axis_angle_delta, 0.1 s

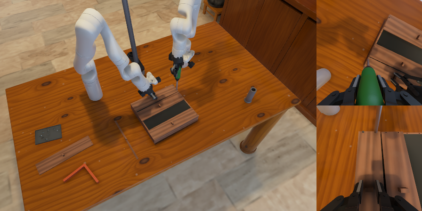R 291 -16 846, -3 42 -91, 100 8 0, 27. L 297 138 985, 2 1 -100, 50 -86 0, 38. Camera 1078 -391 1966, -51 27 -82, 45 89 1

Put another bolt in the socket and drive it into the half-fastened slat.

left position: -0.1 0.0 -0.4; rotation: 0.71 0.70 -0.03 0.4; gripper: 0.0
